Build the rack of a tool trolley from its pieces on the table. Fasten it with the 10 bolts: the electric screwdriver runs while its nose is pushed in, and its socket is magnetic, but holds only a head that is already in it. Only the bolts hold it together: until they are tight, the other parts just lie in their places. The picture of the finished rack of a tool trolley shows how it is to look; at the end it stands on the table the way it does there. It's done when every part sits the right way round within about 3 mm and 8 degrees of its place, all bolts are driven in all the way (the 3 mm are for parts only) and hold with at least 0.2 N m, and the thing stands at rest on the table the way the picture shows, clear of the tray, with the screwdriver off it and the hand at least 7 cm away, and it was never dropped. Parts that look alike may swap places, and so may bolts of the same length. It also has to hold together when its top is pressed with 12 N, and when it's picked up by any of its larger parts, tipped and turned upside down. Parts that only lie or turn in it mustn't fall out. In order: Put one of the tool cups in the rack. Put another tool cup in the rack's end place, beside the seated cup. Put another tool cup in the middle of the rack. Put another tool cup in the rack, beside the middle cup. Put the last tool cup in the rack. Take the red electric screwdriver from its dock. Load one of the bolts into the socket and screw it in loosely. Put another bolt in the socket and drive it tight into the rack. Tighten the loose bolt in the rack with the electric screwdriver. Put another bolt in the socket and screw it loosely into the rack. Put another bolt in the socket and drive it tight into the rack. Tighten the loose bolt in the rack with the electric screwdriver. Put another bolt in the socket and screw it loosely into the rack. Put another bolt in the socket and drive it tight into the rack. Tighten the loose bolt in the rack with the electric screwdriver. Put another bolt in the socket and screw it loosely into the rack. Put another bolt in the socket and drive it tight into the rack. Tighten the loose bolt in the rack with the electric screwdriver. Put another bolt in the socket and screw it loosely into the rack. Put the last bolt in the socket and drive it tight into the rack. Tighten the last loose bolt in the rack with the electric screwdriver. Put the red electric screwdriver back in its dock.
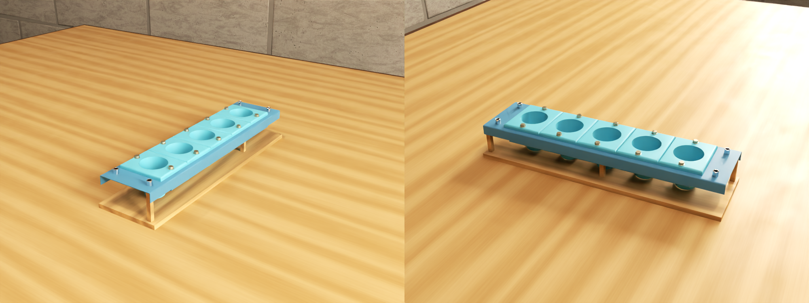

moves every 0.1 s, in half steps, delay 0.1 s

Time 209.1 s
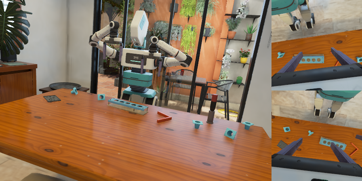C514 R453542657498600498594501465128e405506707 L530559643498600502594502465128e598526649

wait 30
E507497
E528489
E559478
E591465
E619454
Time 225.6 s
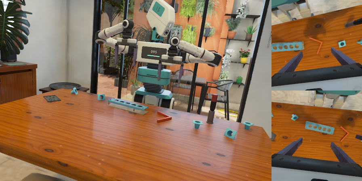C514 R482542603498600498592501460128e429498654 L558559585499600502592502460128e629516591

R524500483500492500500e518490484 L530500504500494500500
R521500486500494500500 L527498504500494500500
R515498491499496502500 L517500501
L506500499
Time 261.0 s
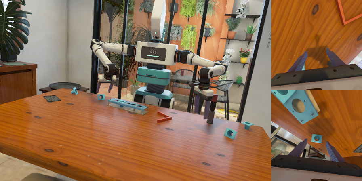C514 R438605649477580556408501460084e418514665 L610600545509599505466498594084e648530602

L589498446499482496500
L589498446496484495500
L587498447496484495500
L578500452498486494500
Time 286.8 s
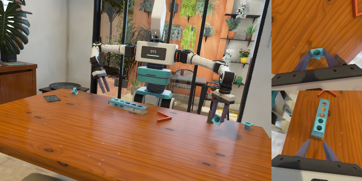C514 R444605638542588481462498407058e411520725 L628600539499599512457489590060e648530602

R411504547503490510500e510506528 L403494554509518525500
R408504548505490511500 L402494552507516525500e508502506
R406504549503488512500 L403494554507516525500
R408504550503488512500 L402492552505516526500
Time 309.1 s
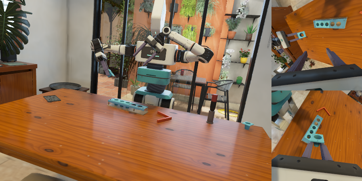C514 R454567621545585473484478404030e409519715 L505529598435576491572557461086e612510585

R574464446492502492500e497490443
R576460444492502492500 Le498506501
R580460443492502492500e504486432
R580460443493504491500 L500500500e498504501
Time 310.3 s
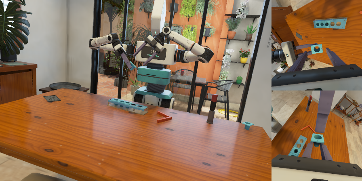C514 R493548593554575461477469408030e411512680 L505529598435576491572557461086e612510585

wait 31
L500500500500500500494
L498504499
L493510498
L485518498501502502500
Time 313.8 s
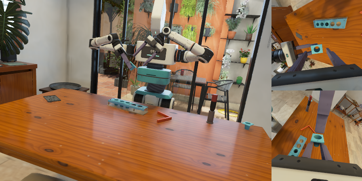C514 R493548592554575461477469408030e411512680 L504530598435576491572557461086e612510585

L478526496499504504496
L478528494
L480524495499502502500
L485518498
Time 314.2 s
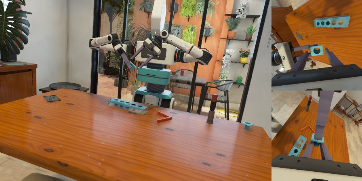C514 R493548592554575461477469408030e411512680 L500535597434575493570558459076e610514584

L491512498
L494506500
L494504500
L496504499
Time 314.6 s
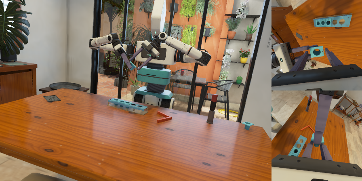C514 R493548592554575461477469408030e411512680 L498537597433574493570559459076e609516584

hold
L500502500
L500500500500502500494
hold
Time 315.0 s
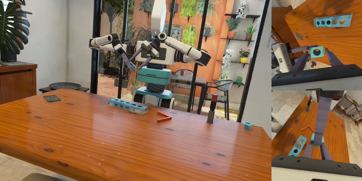C514 R493548592554575461477469408030e411512680 L498538597433574493570559459076e608516584

L500500500
hold
L500500500500500500494
hold
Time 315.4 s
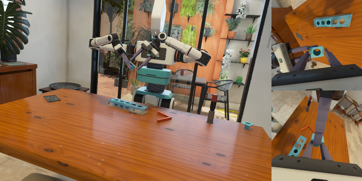C514 R493548592554575461477469408030e411512680 L498538597433574493570559458064e608516584

L500500500500500500494
hold
hold
hold
L500500500500500500494
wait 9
R500500500500500500528
hold
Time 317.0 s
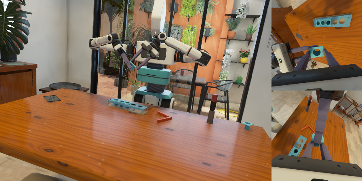C514 R493548592554575461477469408030e411512680 L498538597433574493570558458062e608516584

hold
L500500500500500500504
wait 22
R499498502 L501498502
R495494504 L504496501
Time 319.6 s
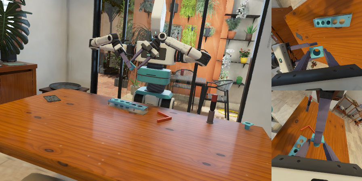C514 R493548593554575461477469408058e411512680 L498538597433574493570559458060e608516584

R489486507 L509490502
R481474514 L515486502502498499500
R470470521502500501500 L518490505506494498500
R462476527505502505500 L517506508512486492500
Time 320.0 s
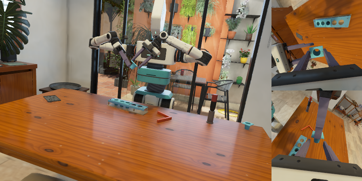C514 R490544594554574461477469408058e411512683 L500536597434574493570559459060e610515584

R451490532511504511500 L513532511521472486500
R436512540520506521500 L509566516532458479500
R423532546528508527500e501480512 L507590519539446475500
R420546547532512533500 L505600519540438470500
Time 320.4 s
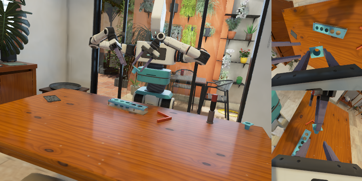C514 R477543603544584469476477406058e410509688 L502546600445583493584554491060e607514584

R420548549532514535500 L503600520537434469500
R418548550531512537500 L503596520531434471500
R418548548531512537500 L505596519525434470500
R427542543528512534500 L505598519521430469500
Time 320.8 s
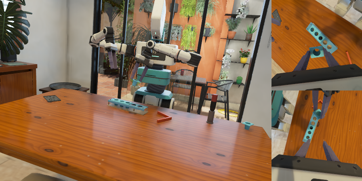C514 R458554615518598487471493405058e410507689 L503567604470595495584529545060e593519584

R440534537523510529500 L503598520519432470500
R459522526514508521500e503490495 L503594520513440473500
R479512514508504512500 L504584515507452479500
R491504507 L503568510503470487500
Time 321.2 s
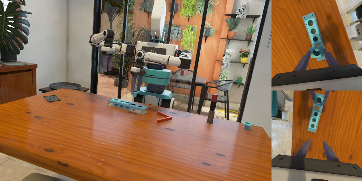C514 R446560622499600501465500406058e411506688 L503589608493600498556505582060e580526586

L501550504502484493500
L501530502
L500514500
L500506500
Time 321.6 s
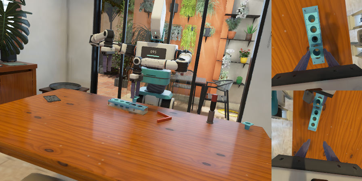C514 R446560623498600502465501406058e411505688 L504598609498600499547502588060e576531588

hold
hold
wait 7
L500502500
L499508498
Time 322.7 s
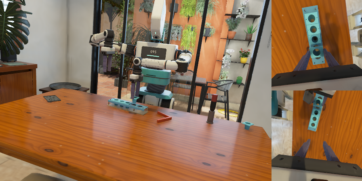C514 R446560623498600501465501406058e411505688 L504599609498600499547502588060e576532588

L499518498501500502500
L499526498501500504500
L498530499
L498530501
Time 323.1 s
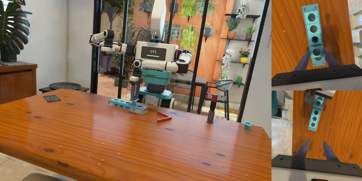C514 R446560623498600501465501406058e411505688 L504603608497600499547502588060e577533588

L500528500501500502500
L500524500
L501520502
L500514500
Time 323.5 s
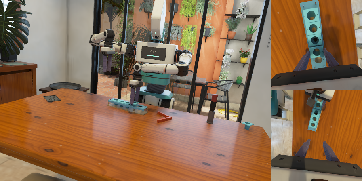C514 R446560623498600501465501406058e411505688 L503609609496600500547502588060e577537588

L500510500
L500508500
L500508500
L500506500
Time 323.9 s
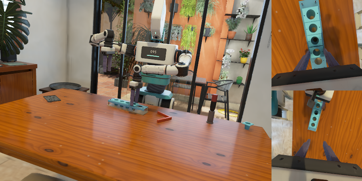C514 R446560623498600501465501406058e411505688 L503611609496600500547502588060e577538589

L500504500
L500506500
hold
L500506500
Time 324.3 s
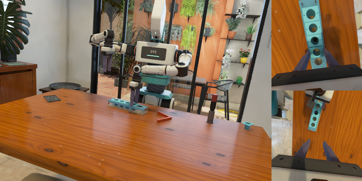C514 R446560623498600501465501406058e411505688 L503612609496600499547503588060e577538589

hold
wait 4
L500506500502500499516
hold
hold
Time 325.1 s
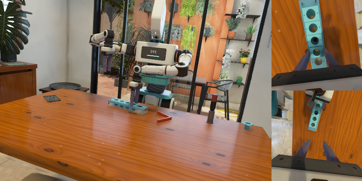C514 R446560623498600501465501406058e411505688 L503612609496600499547503588062e577538589

hold
hold
hold
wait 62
L501496502
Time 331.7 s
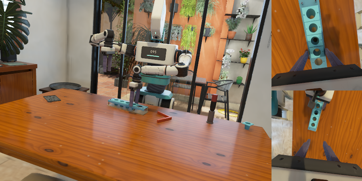C514 R446560623498600501465501406058e411505688 L503612608496600500547502588076e577539589

L501488502
L502472499
L504456499500500500508
L513442496
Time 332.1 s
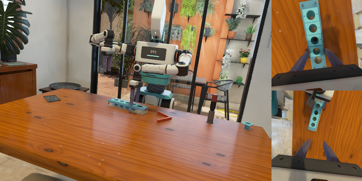C514 R446560623498600501465501406058e411505688 L504608609496600500547502588076e578537588

L528432494500502500500
L543426490499504498500
L555424489499504498500
L563424487500506500500
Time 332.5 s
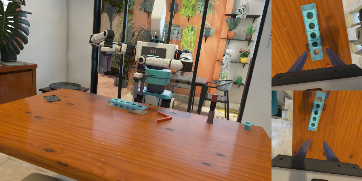C514 R446560623498600501465501406058e411505688 L511593607496600500548502587084e583530586

L567424486500506500500
L569422485501506498500
L569422485501506498500
L569424485499506498500
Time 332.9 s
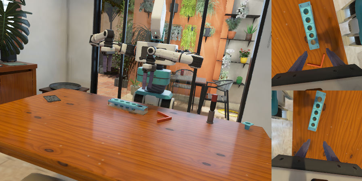C514 R446560623498600501465501406058e411505688 L524578604495600500552503585084e597521583

L569426485499504498500e564452507
L572436484501504498500e572442513
L578448483501506498500
L586466480501506498500
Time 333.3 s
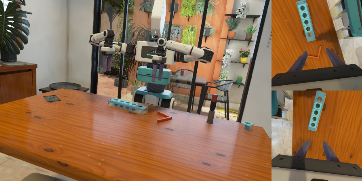C514 R446560623498600501465501406058e411505688 L541560601496600499556503583084e613511585

L592484479501506498500
L597494477499506498500
L600498479499506498500
L600500479499506498500
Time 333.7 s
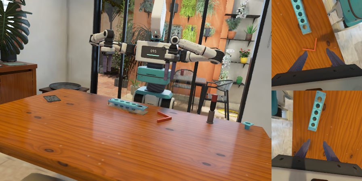C514 R446560623498600501465501406058e411504688 L562557596496600500560503580084e633511592

L600500479
L600498479501504498500
L602498478501506498500
L602500478499506498500
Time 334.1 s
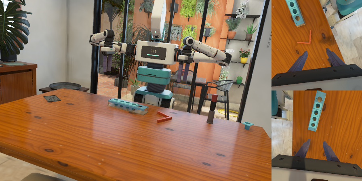C514 R446560623498600501465501406058e411504688 L584556591496600500563502578084e653514606

L600500479499506498500
L600500479499506498500
L600500479499506498500e540512568
L602500478499506498500
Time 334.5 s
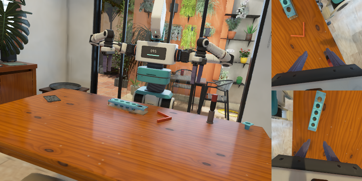C514 R446560623498600501465501406058e411504688 L606556587496600500566503575084e666516623

L602500478499506498500
L602502478499506498500
L600502479499506498500e514506544
L600500479499506498500
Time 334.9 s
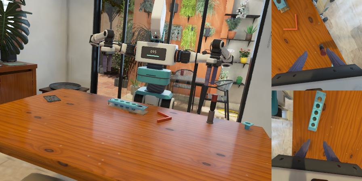C514 R446560623498600501465501406058e411505688 L629557582496600500570503572084e672517636

L600500479499506498500
L597506477497504497500
L596514478497504497500e505504517
L590528479499506498500
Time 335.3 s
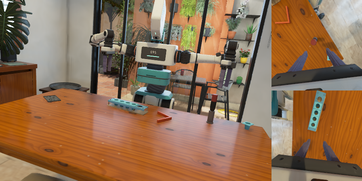C514 R446560623498600501465501406058e411506687 L650558577496600500572503569084e674518643

L582546480499506498500
L575560479499506498500
L571568480499506498500
L570572483498506499500
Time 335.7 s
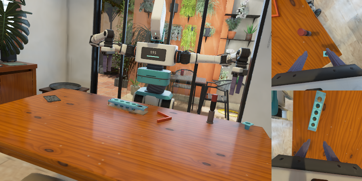C514 R446560623498600501465501406058e411506687 L666566574496600500575503566084e675518646

L570572483498506499500
L570572483
L567576481499506498500
L564570482497506497500
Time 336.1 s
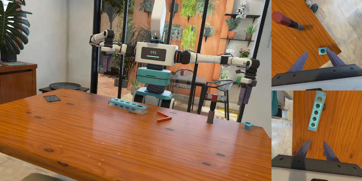C514 R446560623498600501465501406058e411506687 L684584570496600500578503563084e674518645

L555562483497504497500
R500500500 L542546486498504499500
L526530491
L513516496
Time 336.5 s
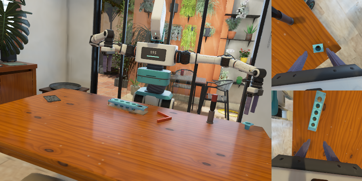C514 R446560622498600501465501406058e411506687 L695596567496600500580503560084e673519638

hold
hold
hold
hold
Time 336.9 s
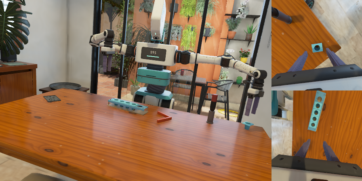C514 R446560623498600501465501406058e411506687 L696597567497600499580503560084e672519637

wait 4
L500502500
L500508500
L500516500
L502528499
L504540501
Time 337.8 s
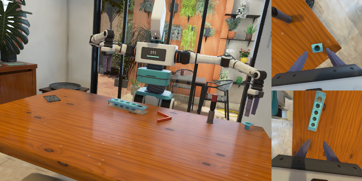C514 R446560623498600501465501406058e411506687 L696599567497600499580503560084e672520637

L502544501
L500542500
L502536499500498500500
L501532502
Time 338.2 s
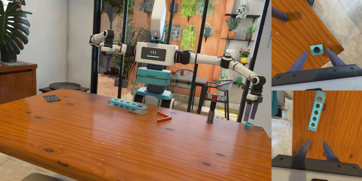C514 R446560622498600501465501406058e411506687 L697608567497600499580503560084e672521635

L500526500
L500516500
L500508500
L500506500
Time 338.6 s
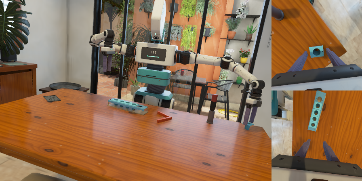C514 R446560622498600501465501406058e411506687 L697614567497600499579503561084e671522633

hold
hold
L500500500500500500494
hold
hold
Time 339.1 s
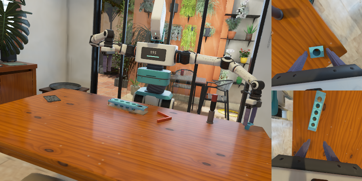C514 R446560623498600501465501406058e411506687 L697614567497600499580503561084e671522632

L500500500500500500504
L500500500500500500504
L500500500500500500504
L500500500500500500504
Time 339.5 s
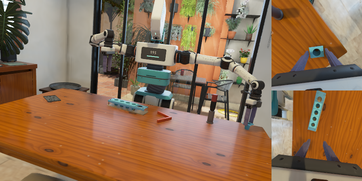C514 R446560622498600501465501406058e411506687 L697614567497600499579503561072e671522632

L500500500500500500504
L500500500500500500504
L500500500500500500504
L500500500500500500504
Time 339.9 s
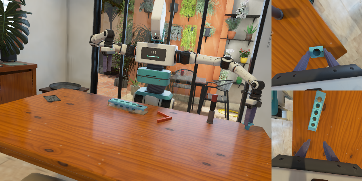C514 R446560622498600501465501406058e411506687 L697614567497600499579503561061e671522632

hold
hold
L500500500500500500504
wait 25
L500492500
L500484500
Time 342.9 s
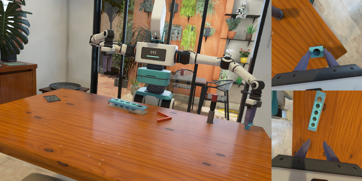C514 R446560622498600501465501406058e411506687 L697614567497600499579503561060e671522632

L498470501
L498458501
L493446498
L483440492
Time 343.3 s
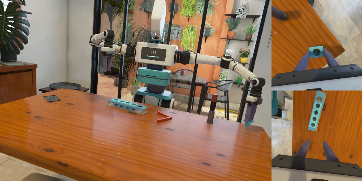C514 R446560622498600501465501406058e411506687 L697608567497600499580503561060e672520635

L465440487502498499500
L445442480502496499500
L433446475500496500500
L427450470501496502500
